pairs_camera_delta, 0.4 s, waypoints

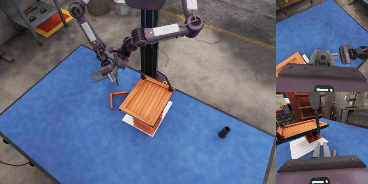R -168 -77 1292, 43 85 -29, -90 38 -22, 9. L -151 -127 1118, -53 61 59, -28 -79 55, 29. Base. Camera 1186, -4 -56 -83

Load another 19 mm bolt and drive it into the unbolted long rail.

R: position x=-48 y=-37 z=+65 rotation rx=+25.9 ry=-8.8 rz=+7.9 grip=+1 | L: position x=+1 y=-4 z=-7 rotation rx=+0.1 ry=-0.1 rz=+0.1 grip=-29 | base forward=+0 left=+0 turn_left=+0.0
